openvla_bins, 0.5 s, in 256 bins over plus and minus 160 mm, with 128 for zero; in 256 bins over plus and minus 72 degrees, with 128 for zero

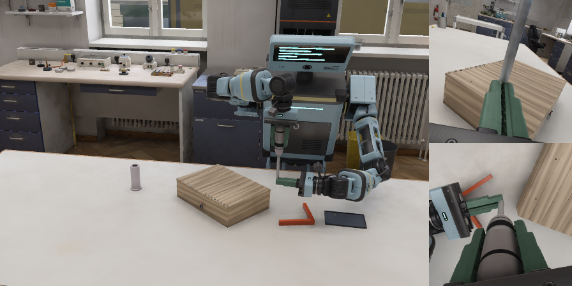R 229 -2 1588, -1 94 34, -97 -9 24, 32. L 236 139 1640, -97 -9 23, 25 -35 90, 2. Base. Camera 1643, 1 -93 -37

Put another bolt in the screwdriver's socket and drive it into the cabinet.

128 127 127 128 128 128 0 128 128 128 128 128 128 0 128 128 128
